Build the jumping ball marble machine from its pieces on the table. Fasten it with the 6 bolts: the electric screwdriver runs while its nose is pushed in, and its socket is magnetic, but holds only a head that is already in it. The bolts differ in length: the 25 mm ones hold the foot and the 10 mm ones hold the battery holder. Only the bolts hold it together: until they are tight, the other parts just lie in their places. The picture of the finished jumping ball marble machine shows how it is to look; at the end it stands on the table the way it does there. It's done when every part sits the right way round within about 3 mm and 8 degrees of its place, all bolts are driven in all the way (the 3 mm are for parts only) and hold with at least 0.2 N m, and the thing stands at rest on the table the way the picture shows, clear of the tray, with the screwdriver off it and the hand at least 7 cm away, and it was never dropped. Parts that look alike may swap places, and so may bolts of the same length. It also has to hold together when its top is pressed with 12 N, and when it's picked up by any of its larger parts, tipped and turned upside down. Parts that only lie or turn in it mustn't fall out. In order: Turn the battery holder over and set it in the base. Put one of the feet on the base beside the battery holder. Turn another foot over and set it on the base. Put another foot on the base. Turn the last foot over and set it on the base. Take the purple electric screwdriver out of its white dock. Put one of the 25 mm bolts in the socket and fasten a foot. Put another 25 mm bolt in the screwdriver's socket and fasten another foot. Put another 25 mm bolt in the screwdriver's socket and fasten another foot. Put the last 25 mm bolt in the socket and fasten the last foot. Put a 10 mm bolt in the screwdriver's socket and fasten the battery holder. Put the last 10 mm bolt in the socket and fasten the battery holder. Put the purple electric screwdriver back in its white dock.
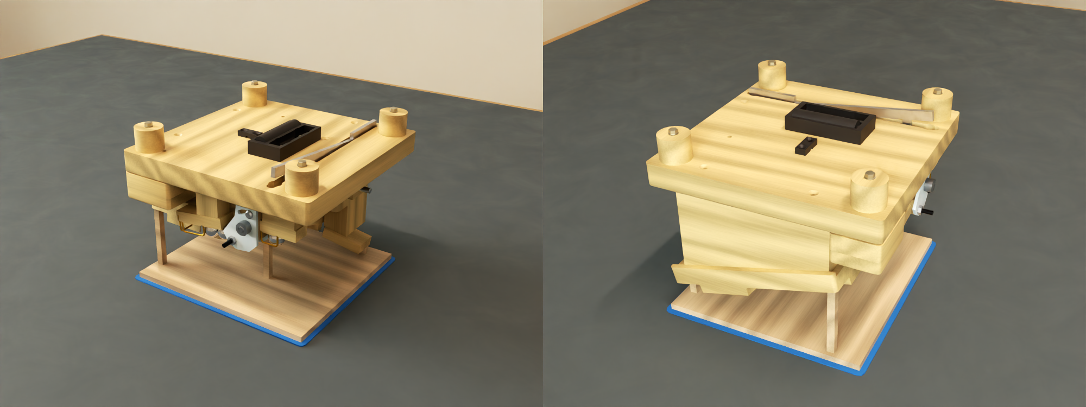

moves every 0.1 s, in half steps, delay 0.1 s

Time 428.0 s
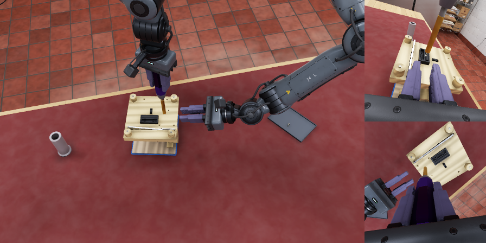C557 R471691404500600499411501545029e413589432 L494726402406530513504471596021e603640396

R461516502 L561518512573472466500
R475510500 L563522511575466465493
R487504498 L564522511573462466500
R496500499 L564522511570460464500
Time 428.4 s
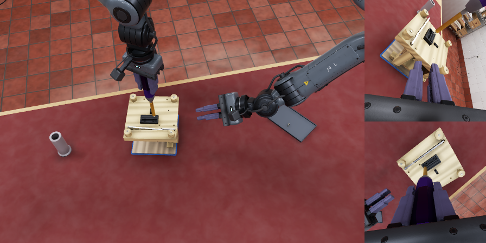C557 R465694404500600499411501545029e408591434 L506729405412545512475432569014e612633399

L564522509569456465500
L563524507567452466500
L564524509562448465500
L564524511560444466497
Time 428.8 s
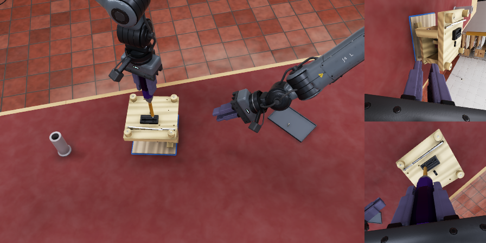C557 R465694404500600499411501545029e408591435 L519734406422562511439422513014e618628402

L563524511558440466500e516476505
L563522511557438467506
L561522507550436467500
L564524509548434467500
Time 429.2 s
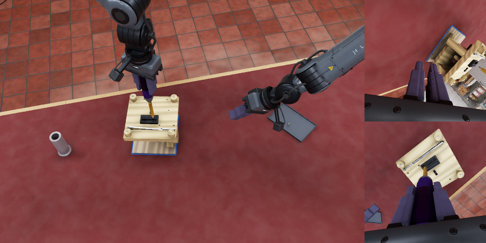C557 R465694404500600499411501545029e408591434 L533739408436576509430447452010e622623403

L562524509546430468500
L565522506542428467500
L565520506536426469500
L565520506534422468503
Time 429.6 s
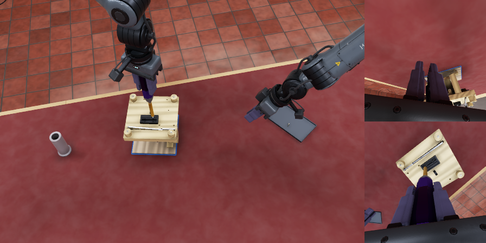C557 R465694404500600499411501545029e408591434 L547744409452588506460485410010e625620405

L563520507530422469500
L563518507526420470500
L566516508522418472497
L566516510518418471500
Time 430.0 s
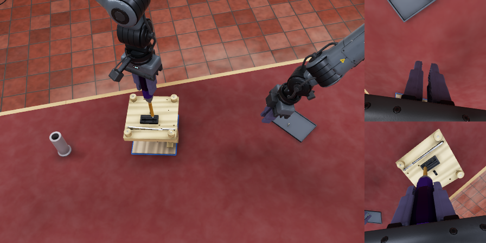C557 R465694404500600499411501545029e408591434 L562749410471596503519509402013e626619407

L566518508512418471500
L564520511508418472500
L556520511505428477500e496508499
L545522509503442482500
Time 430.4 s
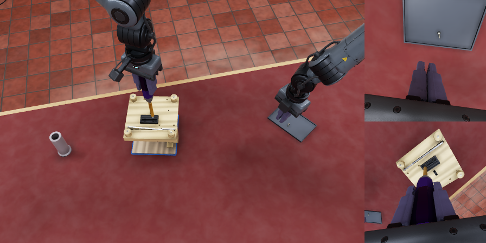C557 R465694404500600499411501545029e408590434 L577753412491600500573507433006e626620408

L530520503500460487500
L516518503500478494500
L506512500
L502504499499498498500
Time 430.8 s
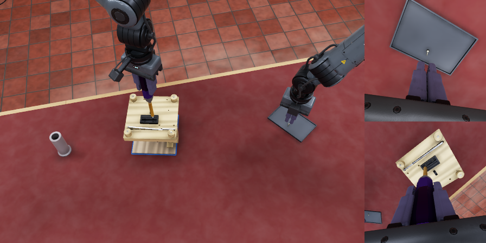C557 R465694404500600499411501545029e408590434 L583757413499600499589501454006e625623408

hold
hold
hold
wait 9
R498504501
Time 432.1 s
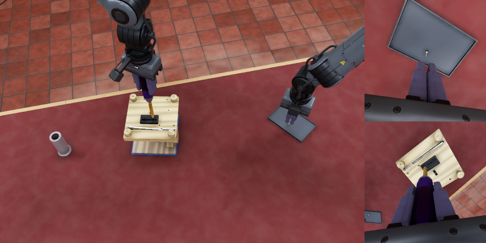C557 R465694404500600499411501545029e408590434 L583757413499600499589500454006e625623408

R497512499
R498520501
R500522500
R500518500
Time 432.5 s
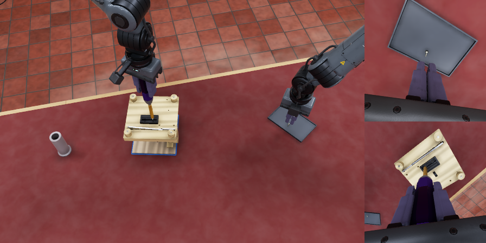C557 R464698404500600499411501545029e409593434 L583757413499600499589500454006e625623408

R499508498
R500502500
hold
hold
hold
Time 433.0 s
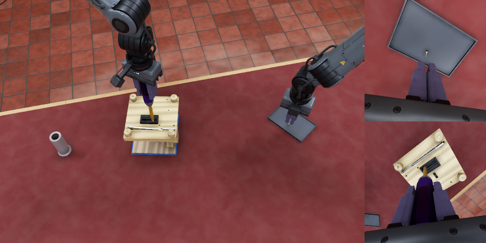C557 R464700404500600499411501545029e409594434 L583757413499600499589500454006e625623408

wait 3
R499498498
R499500498
R499502498
R500504500
hold
R499500498
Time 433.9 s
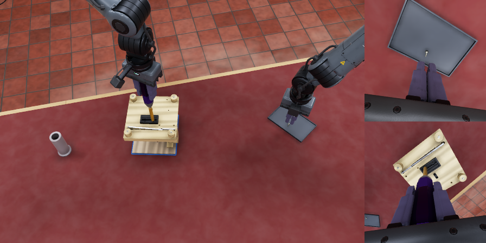C557 R464701404500600499411501545029e409595434 L583757413499600499589500454006e625623408

hold
hold
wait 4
R500504500
R501512502
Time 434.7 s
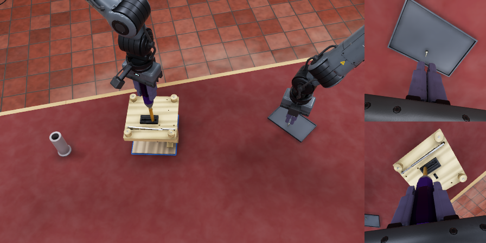C557 R464701404500600499411501545029e409595434 L583757413499600499589500454006e625623408

R501512502
R498508501
hold
hold
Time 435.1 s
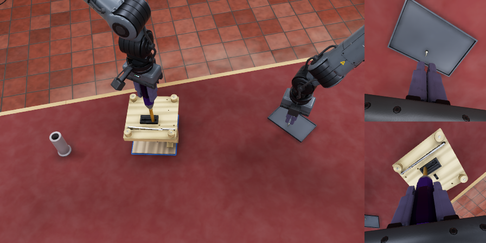C557 R464703404501600499411501545029e409596434 L583757413499600499589500454006e625623408

R500506500
hold
hold
hold
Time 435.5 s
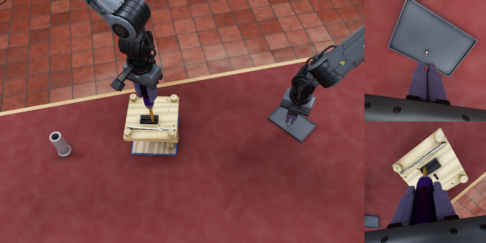C557 R464703404500600499411501545029e410596434 L583757413499600499589500454006e625623408

R498508501
hold
R499506503
hold
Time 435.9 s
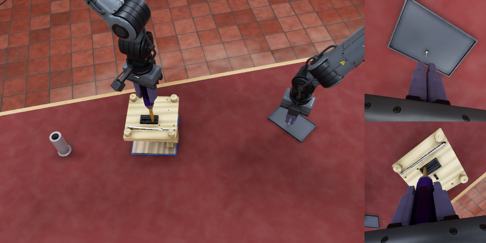C557 R464703404501600499411501545029e409596434 L583757413499600499589500454006e625623408

hold
R501506502
hold
R501508502 L500500500
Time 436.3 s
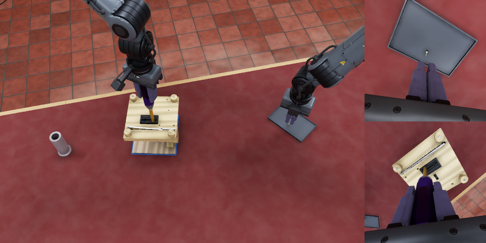C557 R464703404500600499411501545029e409597434 L583757413499600499589500454006e625623408

hold
hold
hold
hold
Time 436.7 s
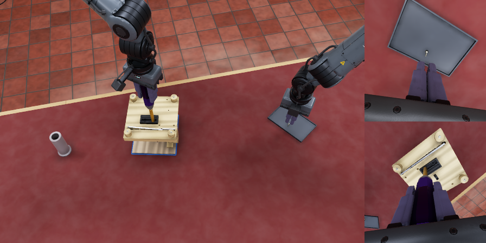C557 R464703404500600499411501545029e410597434 L583757413499600499589500454006e625623408

hold
hold
hold
hold
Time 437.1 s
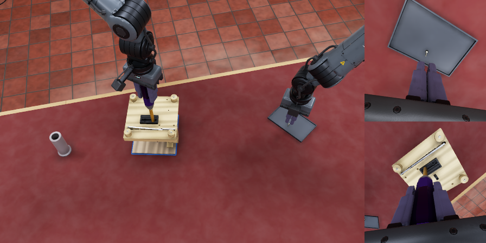C557 R464703404500600499411501545029e410597434 L583757413499600499589500454006e625623408

hold
hold
R501508502
hold
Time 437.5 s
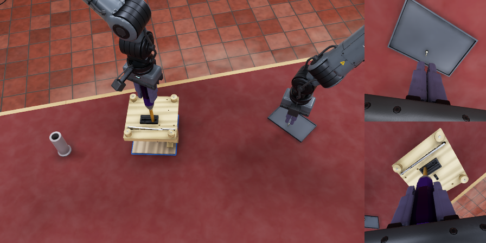C557 R464703404500600499411501545029e410597434 L583757413499600499589500454006e625623408

hold
R500508500
hold
R501508502
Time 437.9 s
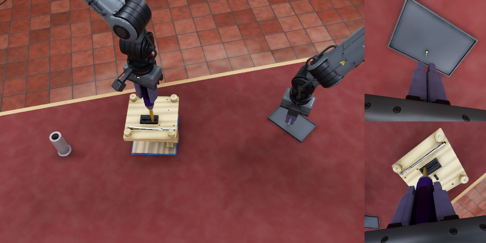C557 R464704404500600499411500545029e410597434 L583757413499600499589500454006e625623408

hold
hold
hold
hold
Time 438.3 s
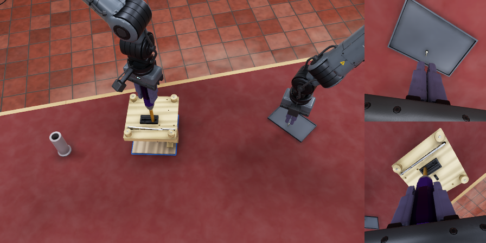C557 R464704404500600499411500545029e410597434 L583757413499600499589500454006e625623408

hold
hold
hold
hold
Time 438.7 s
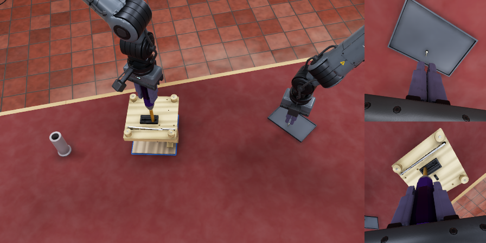C557 R464704404500600499411500545029e410597434 L583757413499600499589500454006e625623408

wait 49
R500500500 L503508501
R500492500 L503516503500502500505
R504474501 L504526507500504500500
R512454498e503466497 L505536509500504500507
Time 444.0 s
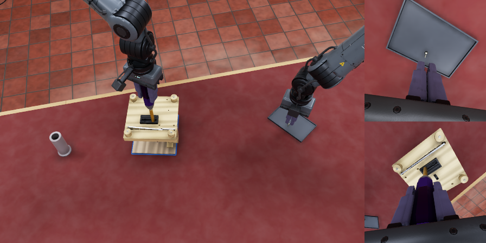C557 R465702404500600499411501545029e410596434 L583761414499600499588500453009e624625408

R528432495 L507538508500504500500
R542422493 L504536505e489528499
R551426494e530460490 L503526503500502500500
R548434493 L500512500
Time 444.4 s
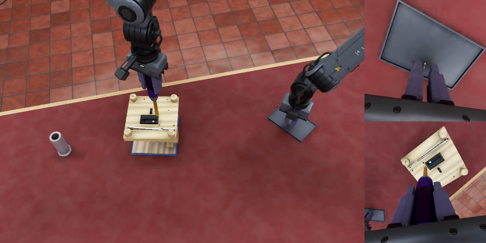C557 R471688403500600499411501545029e414587432 L584768415499600499587500451013e622631408

R535448493 L502504499
R522468497
R511486501
hold
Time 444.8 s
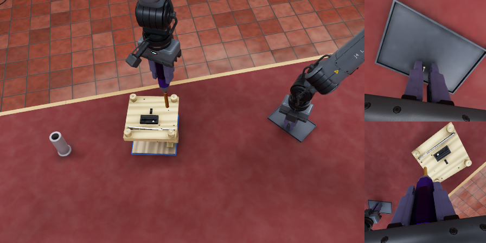C557 R478678402500600499411501545029e418582431 L584769415499600499587500451013e622632409

hold
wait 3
L497502499
L497502497500500500487
hold
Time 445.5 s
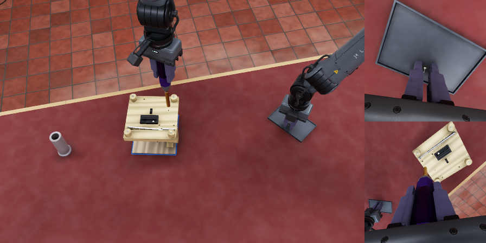C557 R478679402500600499411501545029e418582431 L584769415499600499587500451013e621632408

hold
hold
hold
hold
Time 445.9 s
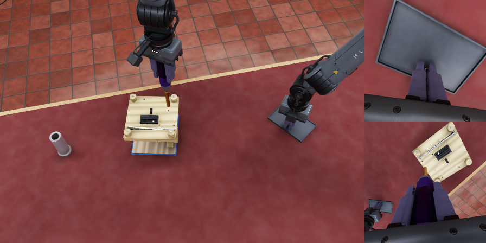C557 R478679402500600499411501545029e418582431 L584769415499600499587500451006e621632408

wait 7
L500496500
L500490500
L505488503
L510492505
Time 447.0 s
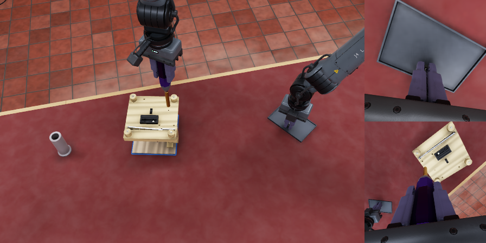C557 R478679402500600499411501545029e418582431 L584767415499600499587500451006e622631408

L515500508
L513506508
L508510506
L502508499500500500514
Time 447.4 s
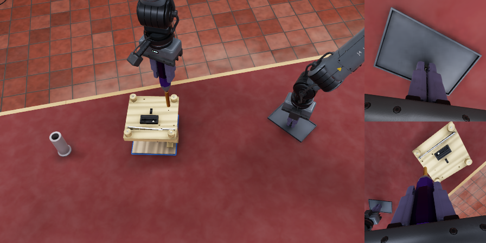C557 R478679402500600499411501545029e418582431 L587768417499600499587500451006e623631409

L499504498500500500508
hold
hold
hold
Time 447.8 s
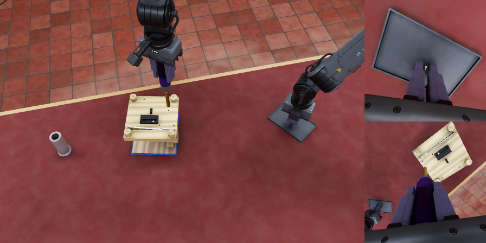C557 R478679402500600499411501545029e418582431 L587769416499600499587500451014e623631409

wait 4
L500496500
L500488500
L499478496
L498472494
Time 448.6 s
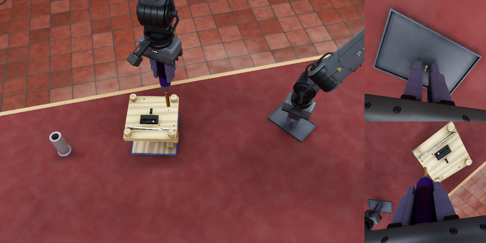C557 R478679402500600499411501545029e418582431 L587766416499600499587500451014e624629409

L496470493
L497470490
L497476490
L498486494
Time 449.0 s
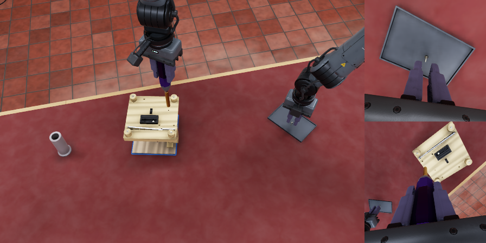C557 R478679402500600499411501545029e418582431 L586760415499600499587500451014e626624409

L497494499
hold
hold
hold
hold
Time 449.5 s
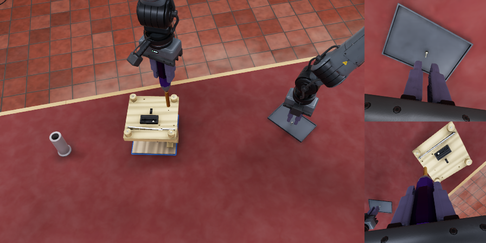C557 R478679402500600499411501545029e418582431 L586759414499600499587500451014e626623408

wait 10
L500504500
L500510500
L500520500500502500503
L500530500
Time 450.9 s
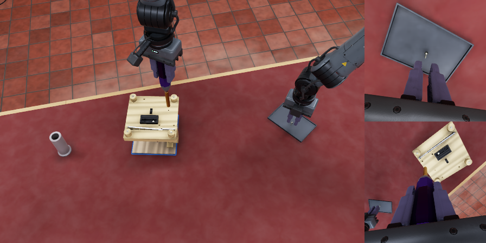C557 R478679402500600499411501545029e418582431 L586762414499600499587500450014e625625409

L498534501500502500500
L498530501500502500495
L500522500
L502514499
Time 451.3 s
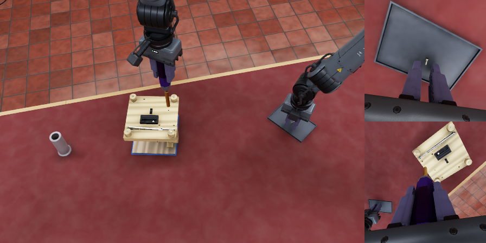C557 R478679402500600499411501545029e418582431 L586768414499600499586500449012e623631409

L501506497500500500505
L499502498500500500514
hold
L500500500
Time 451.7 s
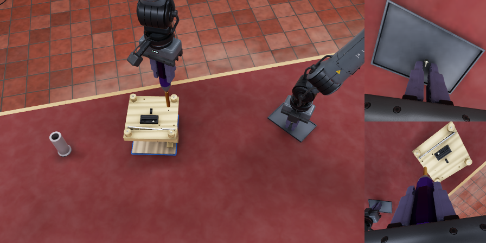C557 R478679402500600499411501545029e418582431 L586769414499600499586500449012e622631409

hold
L500500500500500500487
hold
hold
hold
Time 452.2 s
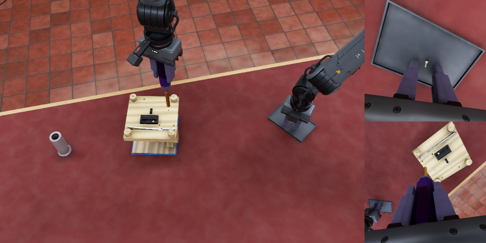C557 R478679402500600499411501545029e418582431 L586769414499600499586500449023e622631409

hold
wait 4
L500502500500500500488
hold
hold
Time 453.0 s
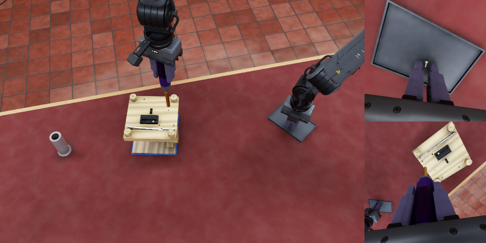C557 R478679402500600499411501545029e418582431 L586769414499600499586500449012e622632409

hold
hold
hold
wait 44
L500494500
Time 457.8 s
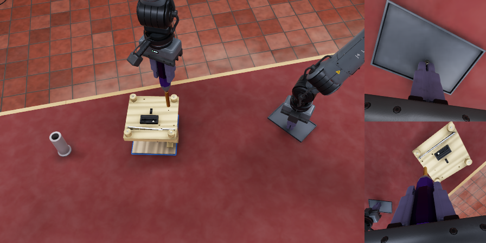C557 R478679402500600499411501545029e418582431 L586769414499600499586500449002e622632409

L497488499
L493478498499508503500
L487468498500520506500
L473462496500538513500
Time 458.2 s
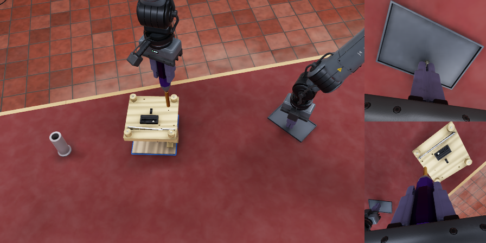C557 R478679402500600499411501545029e418582431 L583763414496600499580503440002e624628409

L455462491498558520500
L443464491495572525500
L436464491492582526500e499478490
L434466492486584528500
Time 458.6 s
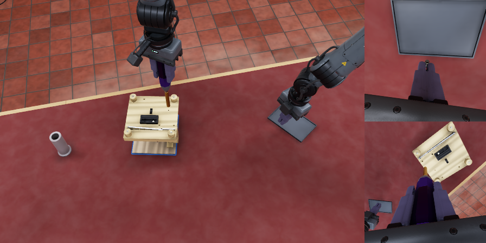C557 R478678402500600499411501545029e418582431 L570755412477597502534509406002e625622407

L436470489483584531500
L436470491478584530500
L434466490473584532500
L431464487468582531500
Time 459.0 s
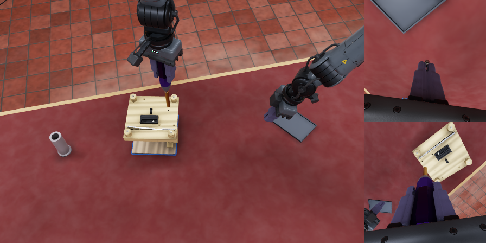C557 R478679402500600499411501545029e418582431 L555748411457590505470492405002e625620406

L431464489464578533500
L431464489461576534500
L435466488456574533500
L435466488452572534500
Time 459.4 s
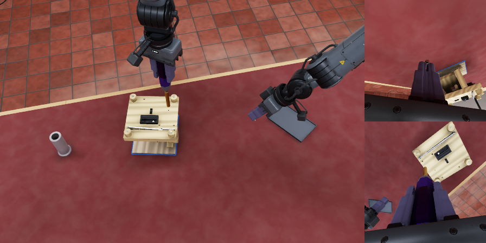C557 R478679402500600499411501545029e418582431 L542740409442581508434459437002e624620405

L435466488448568534500
L433468488444564535500e485512486
L431468489442562536500
L431472487438560535500
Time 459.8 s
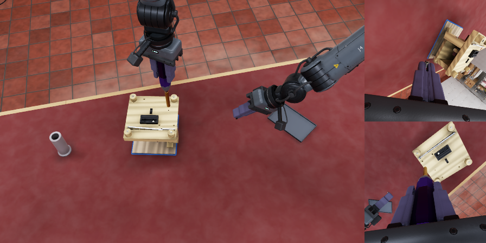C557 R478679402500600499411501545029e418582431 L526732407425565511435424505002e621623402

L429480488436556536500
L429484488432552537500
L429484488430548537500
L432486486428542536500
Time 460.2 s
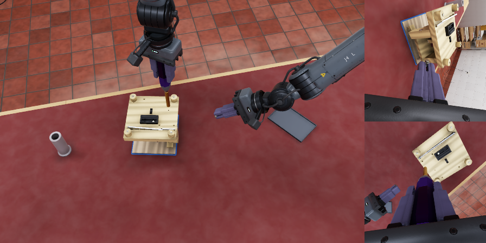C557 R478679402500600499411501545029e418582431 L513729405414550513465426558002e615630399

L432490486426538537500
L433490488424534537500e451542485
L431488489424530537500
L429492489431524533500
